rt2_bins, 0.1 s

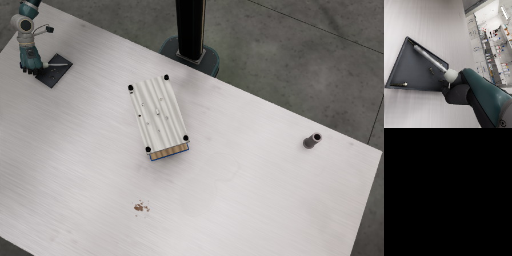R 585 -437 15, 34 -24 -91, 59 81 1, 0, tips 35 64 102, 20 37 68, 5 37 68, -9 33 63, -22 31 60. Base. Camera 885 477 1310, -28 -13 -95, -44 90 1

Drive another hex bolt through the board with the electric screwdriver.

0 130 130 129 136 120 133 255 128 128 128 128 128 128 128 128 128 128 128 128 128 128 128 128 128 128
